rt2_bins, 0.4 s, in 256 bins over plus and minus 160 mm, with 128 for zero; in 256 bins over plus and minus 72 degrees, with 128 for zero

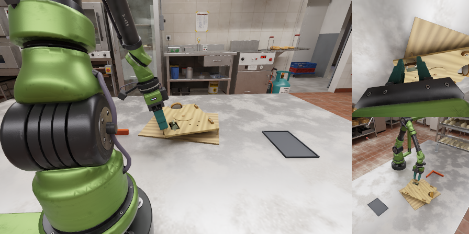R 327 -88 58, 5 -25 -97, 98 21 0, 34. Camera -174 -122 314, 90 -2 -43, -3 -100 -1

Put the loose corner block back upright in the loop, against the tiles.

0 128 128 126 128 128 128 172
